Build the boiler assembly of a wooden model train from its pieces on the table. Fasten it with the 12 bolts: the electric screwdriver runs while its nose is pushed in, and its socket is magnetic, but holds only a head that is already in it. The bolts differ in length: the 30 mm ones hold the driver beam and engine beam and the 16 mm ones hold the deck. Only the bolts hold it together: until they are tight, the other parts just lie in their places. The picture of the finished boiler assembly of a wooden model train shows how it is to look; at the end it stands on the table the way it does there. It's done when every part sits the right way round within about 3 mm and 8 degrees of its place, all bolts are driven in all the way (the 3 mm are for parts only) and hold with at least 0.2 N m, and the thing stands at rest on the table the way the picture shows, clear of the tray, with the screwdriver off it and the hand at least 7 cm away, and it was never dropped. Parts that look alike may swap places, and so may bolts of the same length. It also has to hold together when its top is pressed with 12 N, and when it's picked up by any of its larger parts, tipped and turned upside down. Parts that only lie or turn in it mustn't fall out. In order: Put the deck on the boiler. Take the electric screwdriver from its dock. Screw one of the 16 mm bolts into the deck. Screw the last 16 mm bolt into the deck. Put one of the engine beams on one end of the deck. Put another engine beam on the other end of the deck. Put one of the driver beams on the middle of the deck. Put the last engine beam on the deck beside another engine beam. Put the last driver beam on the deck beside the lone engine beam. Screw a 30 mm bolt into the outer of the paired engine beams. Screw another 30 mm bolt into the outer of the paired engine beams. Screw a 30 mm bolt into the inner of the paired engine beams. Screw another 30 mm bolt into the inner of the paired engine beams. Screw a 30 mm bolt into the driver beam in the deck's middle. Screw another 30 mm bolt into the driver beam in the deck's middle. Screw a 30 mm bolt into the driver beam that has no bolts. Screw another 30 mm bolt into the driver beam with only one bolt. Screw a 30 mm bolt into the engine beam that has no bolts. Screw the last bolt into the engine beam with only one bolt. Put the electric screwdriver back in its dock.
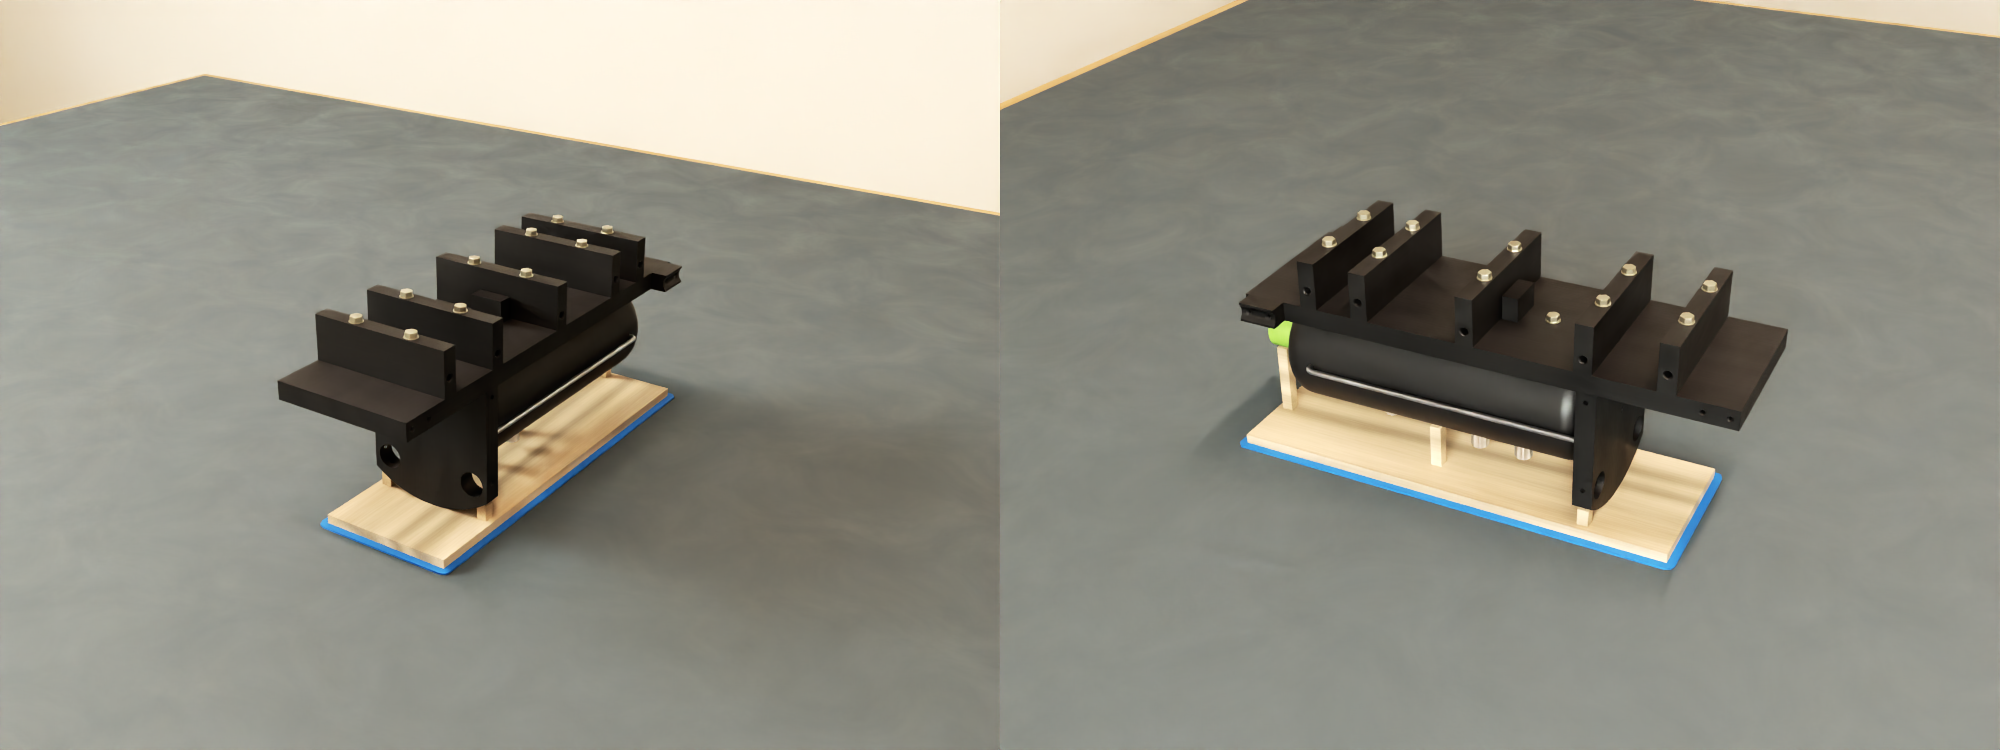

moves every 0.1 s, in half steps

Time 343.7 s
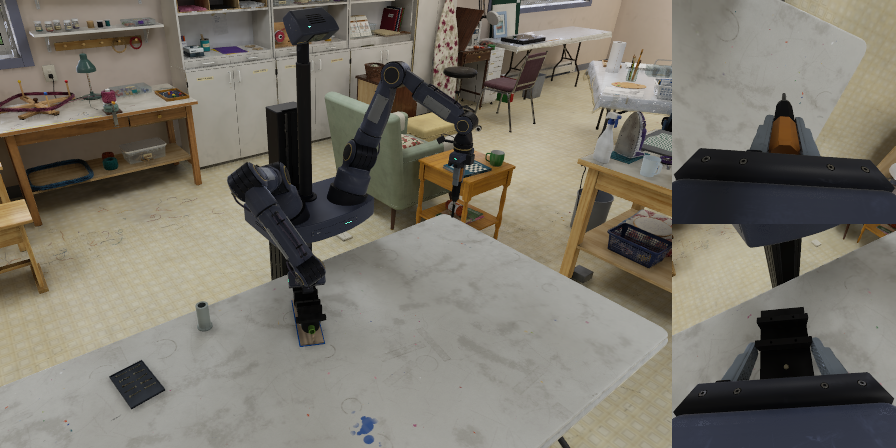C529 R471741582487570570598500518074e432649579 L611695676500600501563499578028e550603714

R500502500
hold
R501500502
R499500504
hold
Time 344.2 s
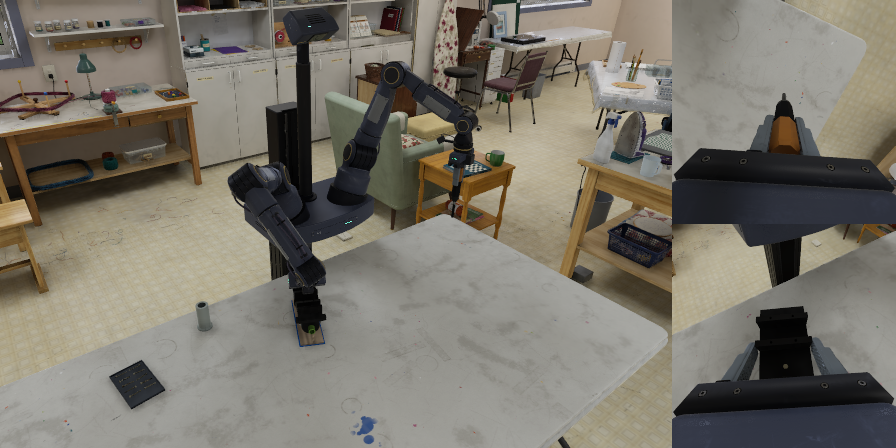C529 R471742582487570570598500518074e432649578 L611695676500600501563499578028e550603714

R496500501
hold
R498502501
R500502500
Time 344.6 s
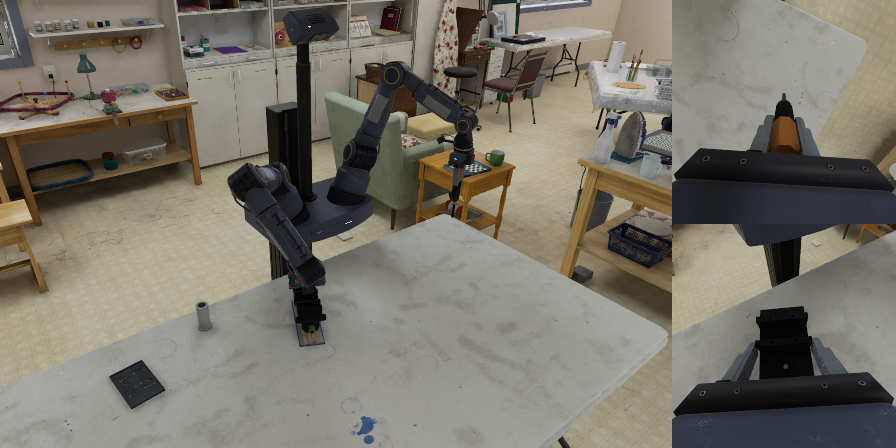C529 R471742582487570570598500518074e432649578 L611695676500600501563499578028e550603714

hold
hold
R499500502
hold
hold
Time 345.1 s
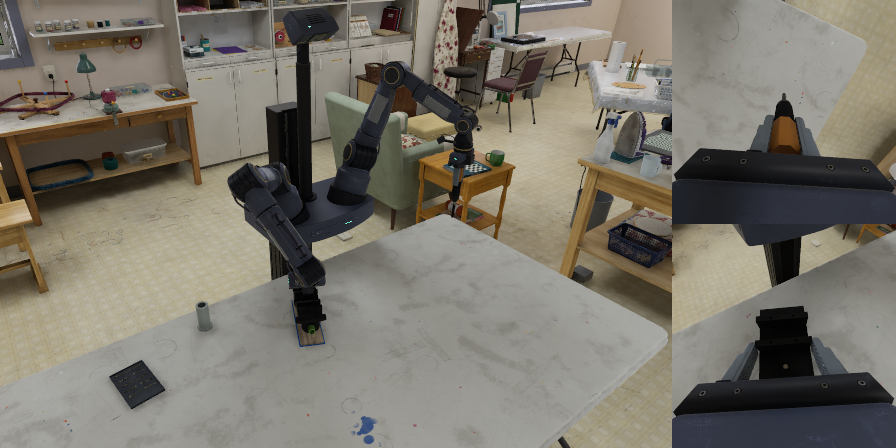C529 R471742582487570570598500518074e432649578 L611695676500600501563499578028e550603714

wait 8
R499500502500500500514
R498500501500500500512
R498498501
hold
hold
hold
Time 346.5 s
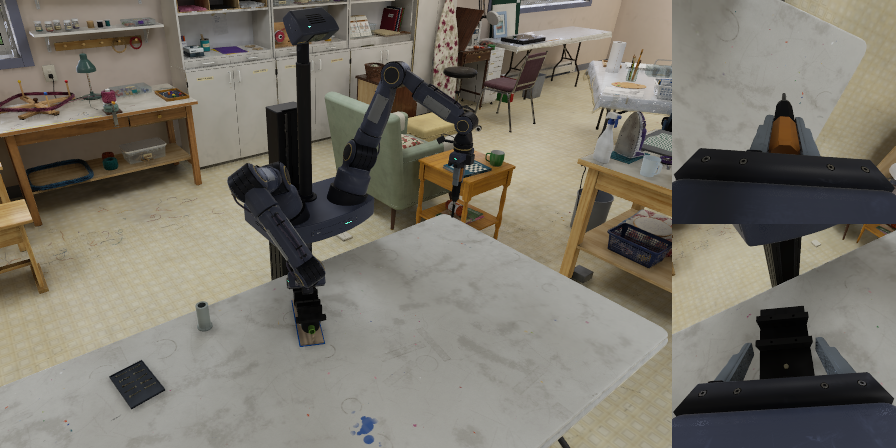C529 R471742582487570570598500518086e432649578 L611695676500600501563499578028e550603714

R500496500
R503492495
R503486489
R503478482
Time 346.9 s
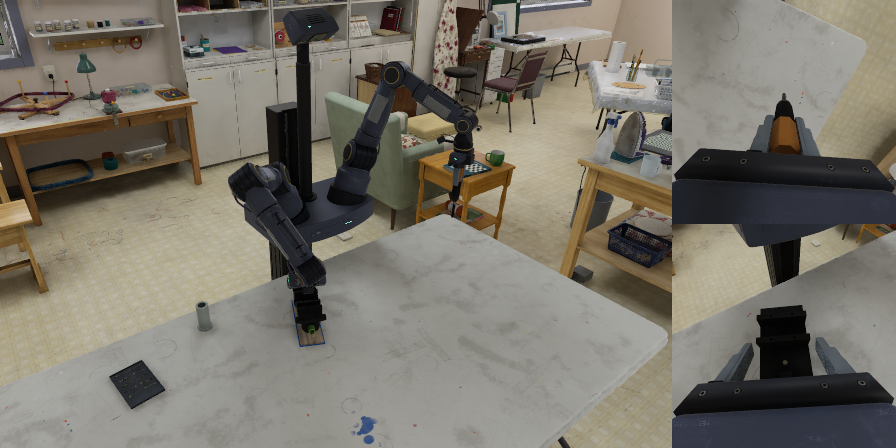C529 R471741580487570570598500518086e433649578 L611695676500600501563499578028e550603714

R505476480
R503482482
R499488490
hold
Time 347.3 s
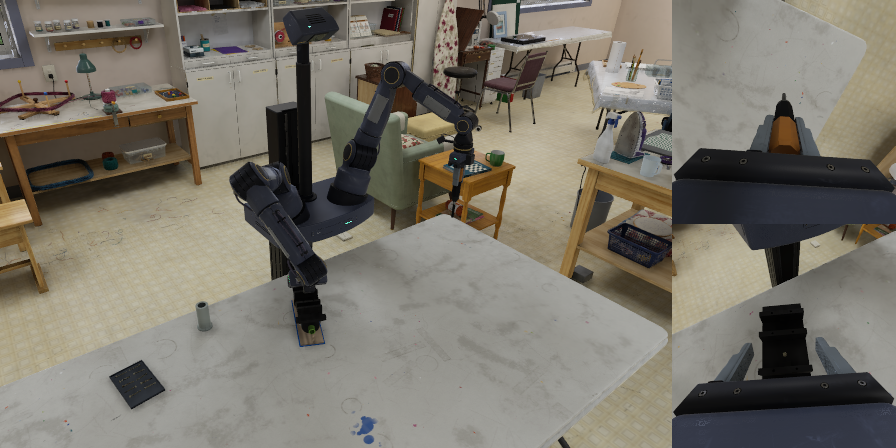C529 R472737576487570570598500518086e434649579 L611695676500600501563499578028e550603714

hold
hold
R500498500
hold
hold
R499500502
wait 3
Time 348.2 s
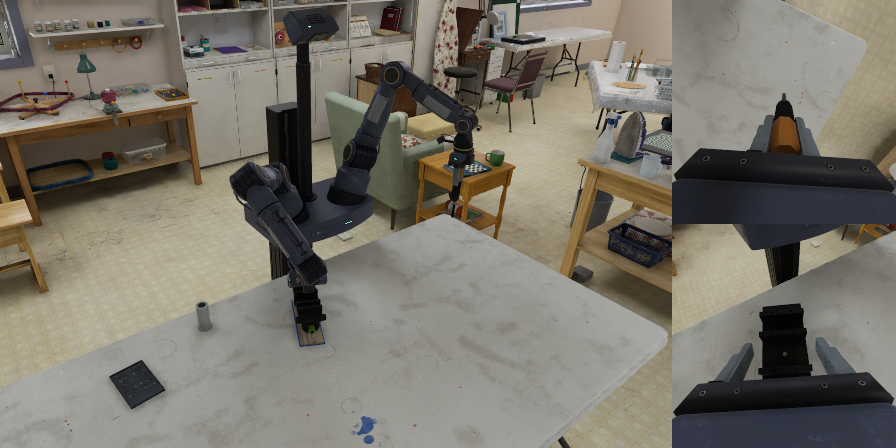C529 R472737576487570570598500518086e434649579 L611695676500600501563499578028e550603714

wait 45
R499498502500498500495 L498496501
R499494502499494496500 L494496493500502500500
R501490502497490488483 L491496482500504500500
R502486499492480479500 L482494466500508500500
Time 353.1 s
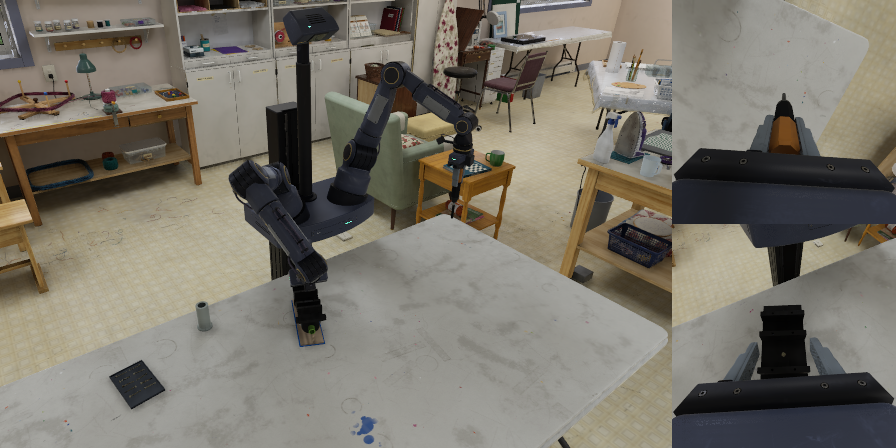C529 R472735576487572568597494524069e433647579 L610694673500600501565499576028e550603713

R504480499490470472485e479480512 L475492449500512500500
R506476500488460464500 L467490436500516500500
R508476500487454460488 L462488425500518500500
R511478501485450461500 L460488424498518501500
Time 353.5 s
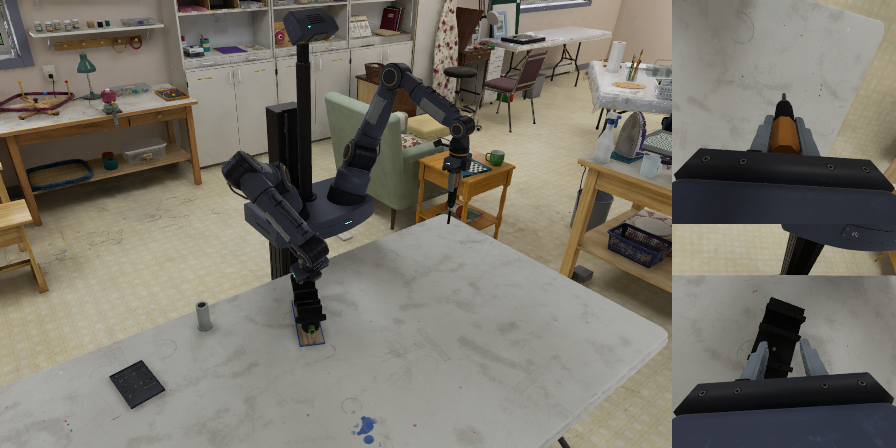C529 R474731576489582557580473554043e428642583 L603693658500600501574499567028e550603708

R513482501483448463490 L460488424498518501500
R515482502484446465500 L462488424500518500500
R513484501484446467489e477486515 L464490423500518500500
R513486501482446468500 L464490423498518501500
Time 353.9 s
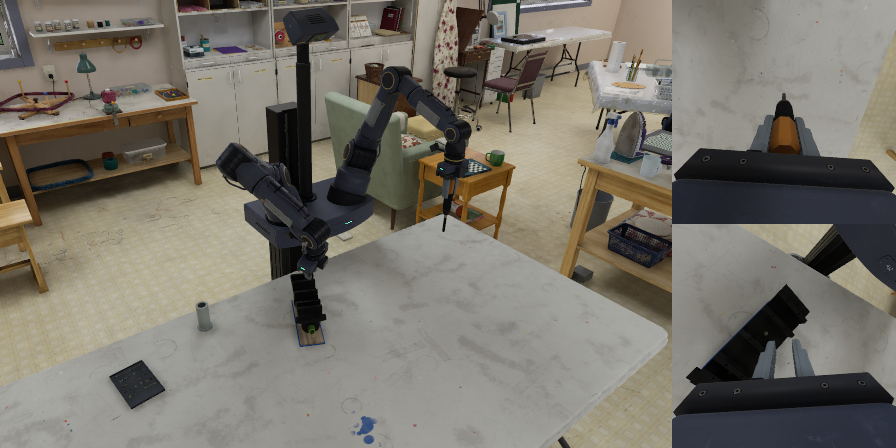C529 R477727576492591541541465584022e424637587 L595691640500600501583500556028e549605699

R513490502482444472491 L460490424498518501500
R513490502483444476500 L461490430500518500500
R515490500481440476496 L462492425500518500500
R515494500481440478500 L462492424500518500500
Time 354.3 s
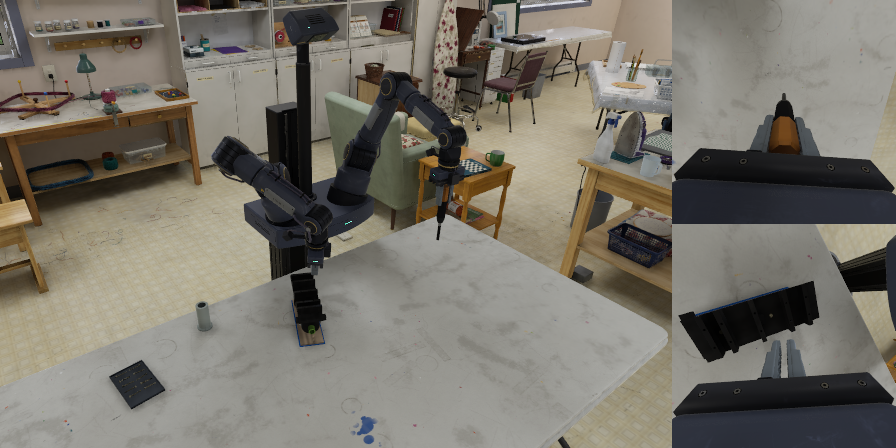C529 R480725576495597525494475597008e420633590 L586689623500600501589500545028e548607689

R513498501481440483500e487496506 L462490425498518499500
R510500499479440485500 L462490424498518501500
R510502499480442487500 L466490422498518501500
R510508499483446490500 L465490421500518500500
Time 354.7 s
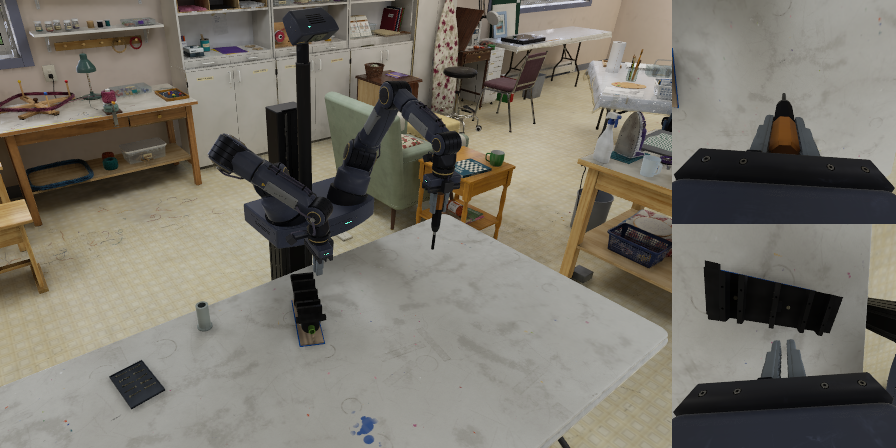C529 R483726575498600509450492586008e418632592 L578688605500600501595500532028e547612677

R506510498484454494500 L464490423500518500500
R502508499488468495500 L469492434498516501500
R502504501493480498500 L473492447498514501500
R501502502496492499500 L479494464499510498500
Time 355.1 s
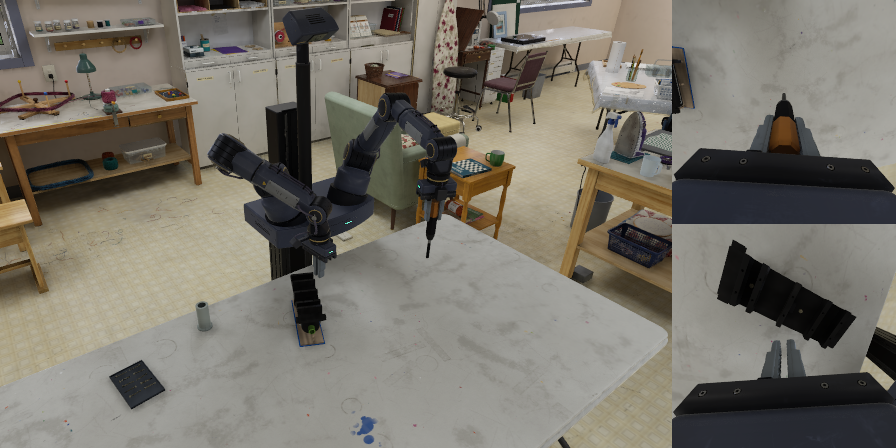C529 R484728575500600501432499573008e417631592 L572687591500600501598500520028e545619666

L485494477499506498500
L493494491
hold
hold
hold
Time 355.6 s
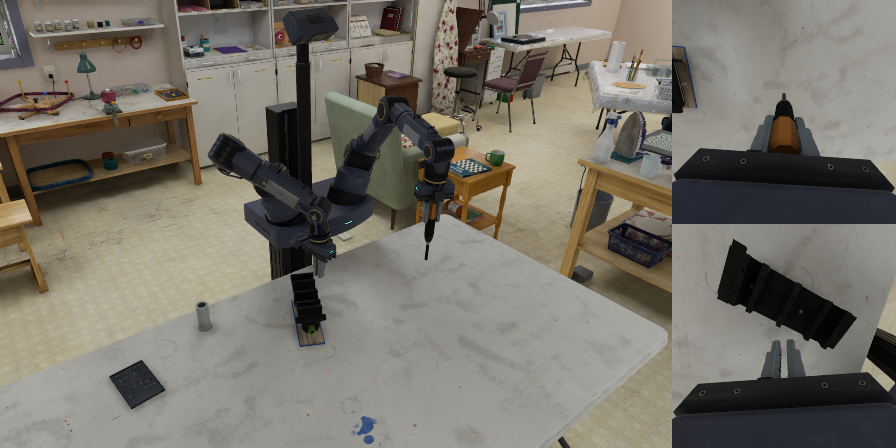C529 R484728575500600500432500573008e417631592 L570686589500600501598500519028e544621663

hold
hold
R501498504 B500496500
B499490500
B498482500
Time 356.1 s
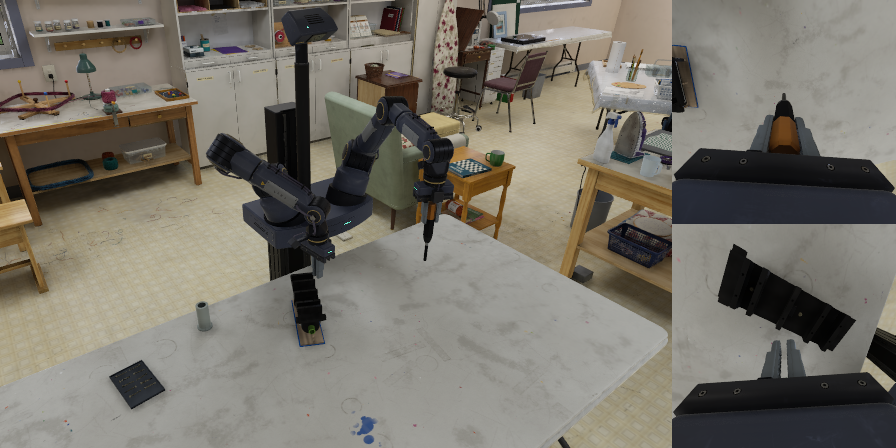C529 R482728574500600500432500573008e416631591 L568686588500600501598500519028e542621662

B497475500
B497468500
B496461500
B495453500
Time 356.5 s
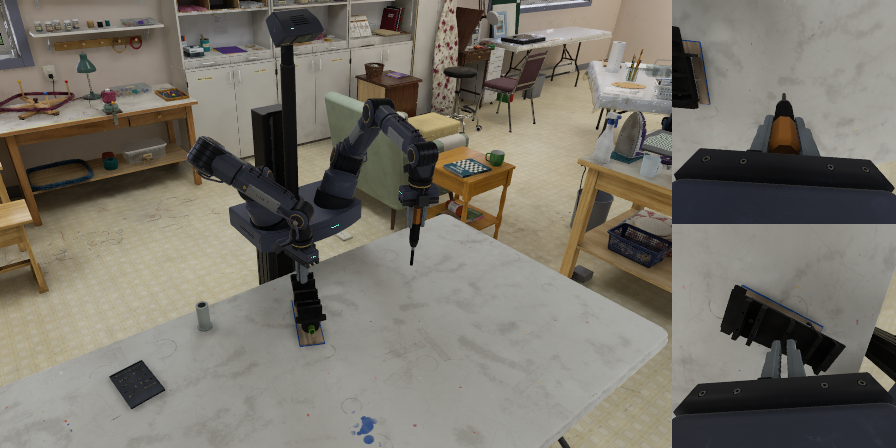C529 R468728566500600500432500573008e404631584 L555686580500600501598500519028e530621655

B495448499
B494443499
B494439500
B494437500
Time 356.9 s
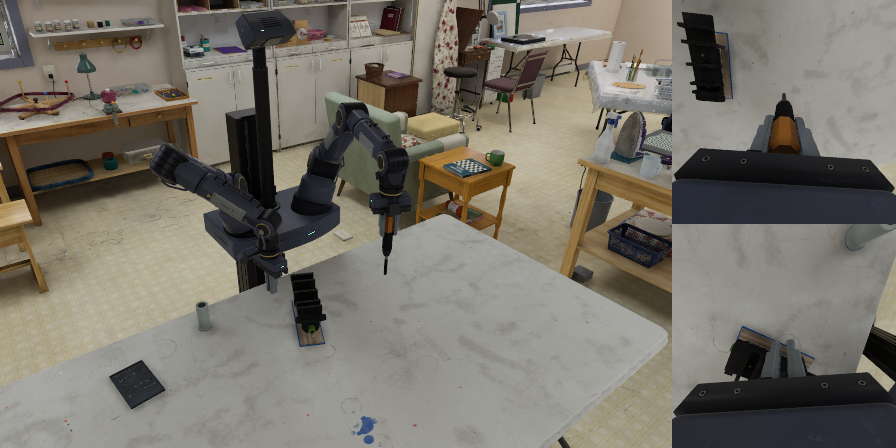C529 R446728553500600500432500574008e383631572 L532686566500600501598500519028e509621642

B493432499
B493432499
B493431500
B493431500
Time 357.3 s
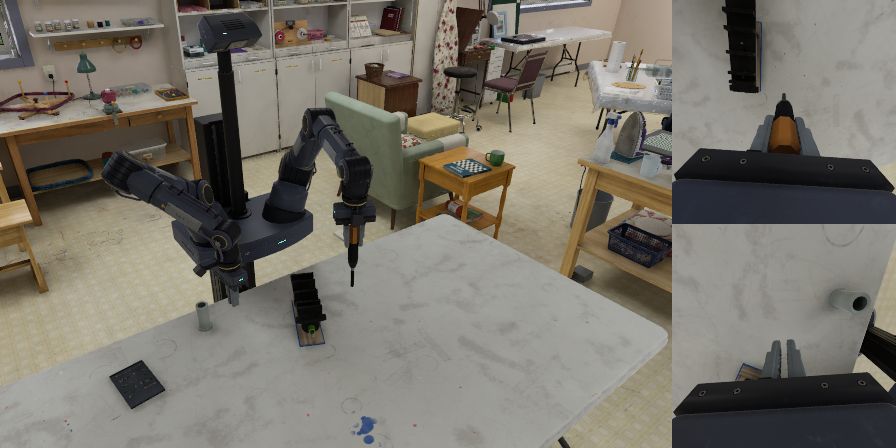C529 R419728537500600501432500574008e356631557 L506686551500600501598500519028e483621627

B492430499
B493432499
R499498502 B493435500
B494439500
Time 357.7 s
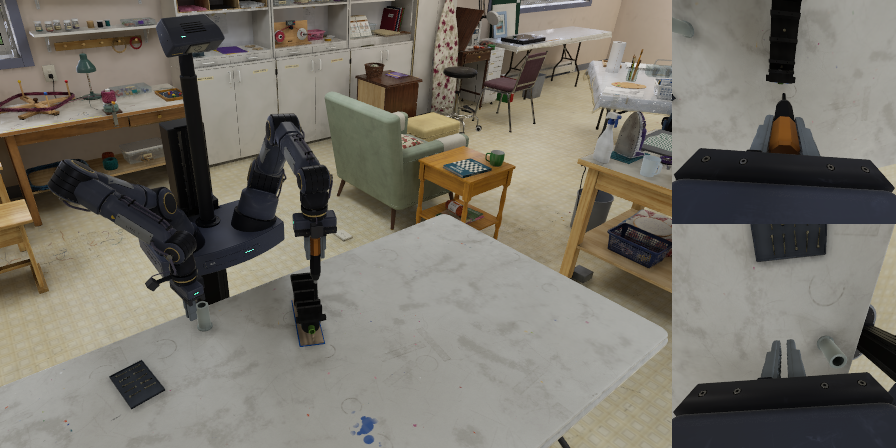C529 R393728522500600501432500574008e330631541 L479686535500600501598499518028e457621611

B494443499
B495447499
B495453500
B496459500
